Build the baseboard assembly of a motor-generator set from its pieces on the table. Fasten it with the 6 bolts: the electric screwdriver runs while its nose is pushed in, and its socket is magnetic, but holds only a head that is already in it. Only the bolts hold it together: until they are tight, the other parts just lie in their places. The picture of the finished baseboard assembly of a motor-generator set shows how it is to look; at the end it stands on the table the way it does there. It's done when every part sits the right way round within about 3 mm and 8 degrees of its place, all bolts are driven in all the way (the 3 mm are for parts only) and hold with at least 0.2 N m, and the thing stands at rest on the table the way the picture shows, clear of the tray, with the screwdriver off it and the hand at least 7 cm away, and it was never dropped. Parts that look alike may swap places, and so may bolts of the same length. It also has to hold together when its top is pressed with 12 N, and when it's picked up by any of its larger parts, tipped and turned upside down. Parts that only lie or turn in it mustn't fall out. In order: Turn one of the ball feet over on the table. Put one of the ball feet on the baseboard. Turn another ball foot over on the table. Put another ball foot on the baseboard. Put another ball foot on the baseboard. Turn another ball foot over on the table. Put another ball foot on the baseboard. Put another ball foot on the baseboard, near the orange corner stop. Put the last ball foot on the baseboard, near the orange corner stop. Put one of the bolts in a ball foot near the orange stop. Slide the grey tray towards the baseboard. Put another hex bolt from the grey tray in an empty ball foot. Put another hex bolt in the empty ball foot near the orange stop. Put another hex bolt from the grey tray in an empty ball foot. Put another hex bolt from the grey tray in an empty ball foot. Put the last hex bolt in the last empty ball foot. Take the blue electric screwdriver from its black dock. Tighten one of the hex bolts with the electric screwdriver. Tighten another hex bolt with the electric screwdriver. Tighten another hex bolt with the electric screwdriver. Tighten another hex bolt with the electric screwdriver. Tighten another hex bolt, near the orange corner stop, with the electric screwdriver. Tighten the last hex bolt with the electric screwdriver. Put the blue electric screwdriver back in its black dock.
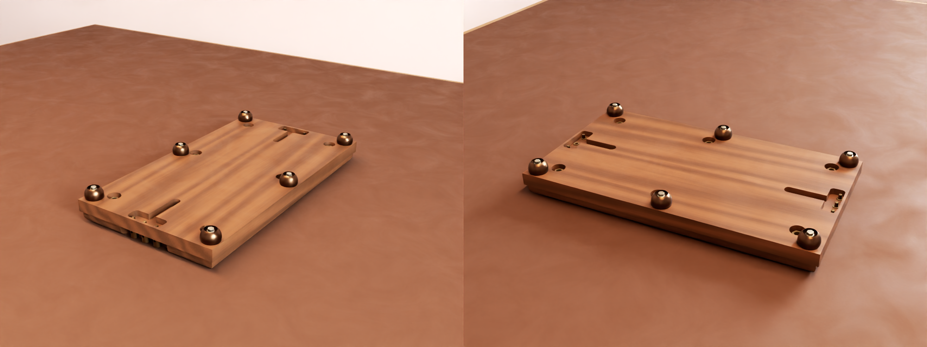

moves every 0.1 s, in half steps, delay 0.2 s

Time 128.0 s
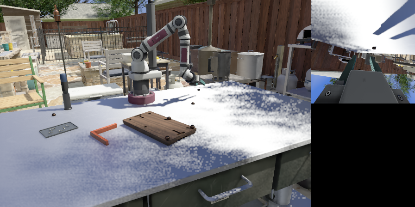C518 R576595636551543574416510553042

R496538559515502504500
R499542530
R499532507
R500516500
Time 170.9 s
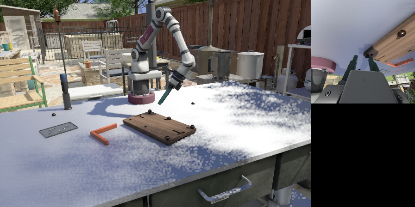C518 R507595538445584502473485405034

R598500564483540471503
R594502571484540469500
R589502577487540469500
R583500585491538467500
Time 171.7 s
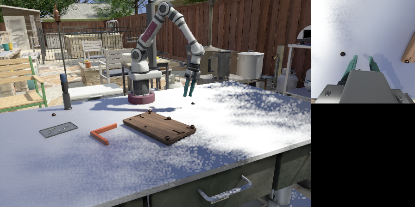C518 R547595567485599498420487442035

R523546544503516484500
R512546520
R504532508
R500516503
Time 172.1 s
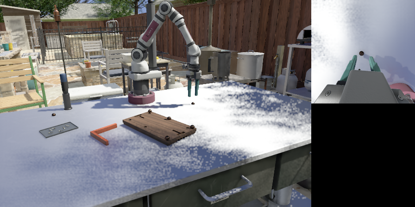C518 R554601578498600498411497454038

hold
hold
hold
hold
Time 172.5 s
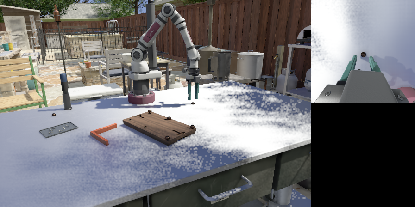C518 R555605579500600499411499455038

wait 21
R501500498500500500496
R501506498
R498514499
R498522499500500500496
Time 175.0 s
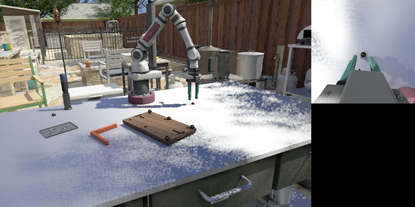C518 R555605579500600499411499455035

R500528497
R501526498
R500520500
R500512500
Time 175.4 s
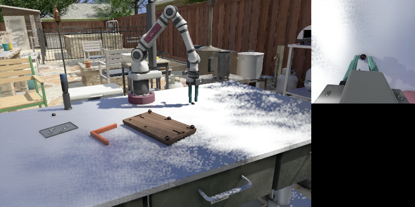C518 R555610579499600499411499455031

hold
hold
R500498500500502500496
hold
hold
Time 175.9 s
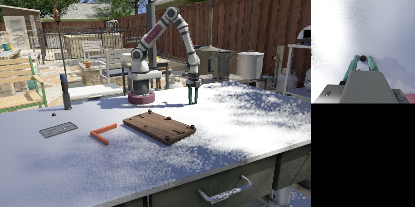C518 R555612579500600499411499455031

R500500500500500500496
hold
R500500500500500500496
hold
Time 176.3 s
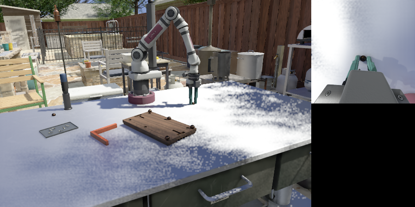C518 R555612579500600499410499456023

R500500500500500500496
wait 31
R500496500
R500484500
R500466500
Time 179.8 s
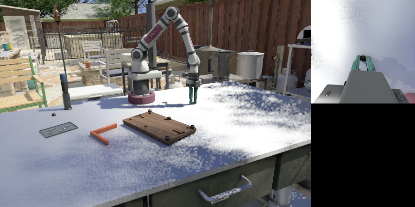C518 R555612579500600499410499456019

R497438497
R491424485500502500500
R480436455500510500500
R468462425500516503500
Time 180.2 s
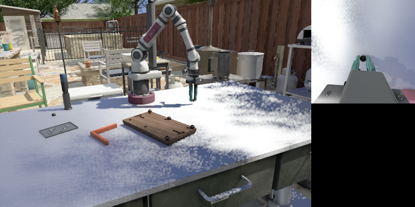C518 R555605579500600499410500456019

R459484408499520502500
R454496401499520502500
R451500399497522503500
R451500399497522503500
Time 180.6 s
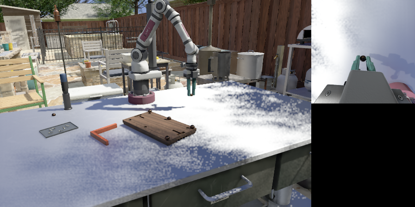C518 R548595564501600500406501466019

R450502400496520502500
R447502400496518502500
R446500402496518502500
R443500405499520502500
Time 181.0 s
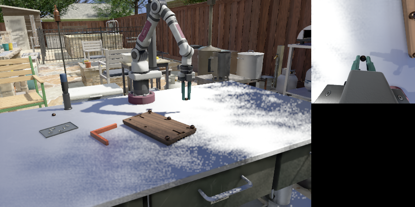C518 R538595543500600500402500480019

R440500405499518502500
R439500407496518502500
R436500407496516502500
R432500409497516503500
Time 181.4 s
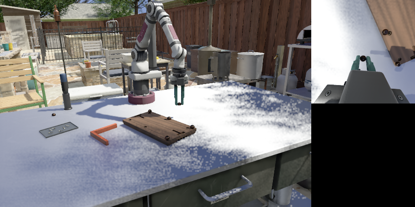C518 R526595524500600501400500492019

R429500409499516502500
R427502412499514502500
R424502416499514502500
R422502421496514502500
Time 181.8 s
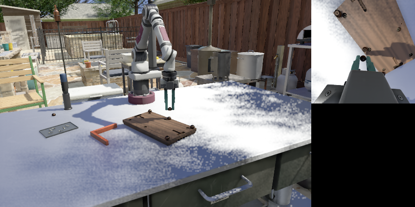C518 R513595506500600501400500504019

R420502425496514502500
R421504429499512502500
R426512435499512502500
R438524450499510502500
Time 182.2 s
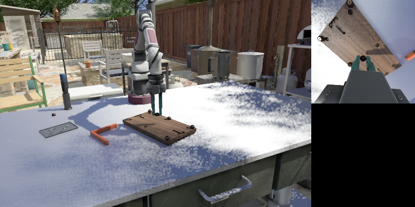C518 R497595490500600500401500513019

R463532470
R484530487
R497518497
R498506499
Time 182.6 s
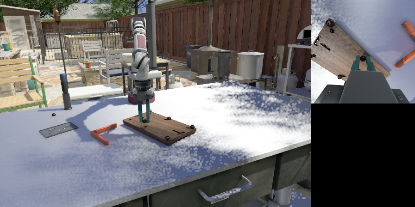C518 R487600482499600501402499518019

hold
hold
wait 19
R500504500
R500512500
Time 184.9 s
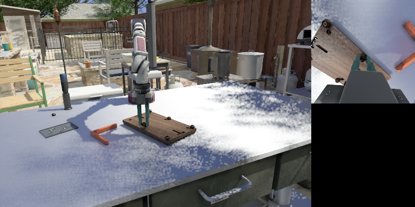C518 R487601481499600500402499518019

R501518498
R501516498
R501510498
R500506500
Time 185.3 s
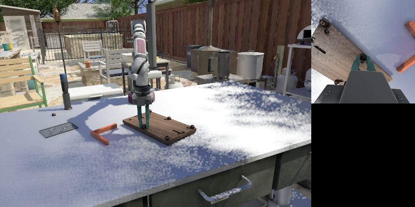C518 R487604481499600500402499518019

R500504500
hold
R500502500500500500515
R500502500500500500510
hold
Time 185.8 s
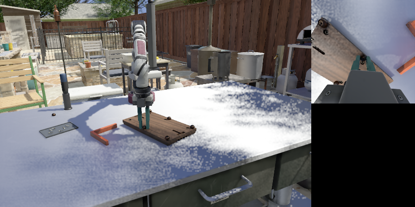C518 R487605481499600500402499518019

hold
hold
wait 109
R500492500
R500478500
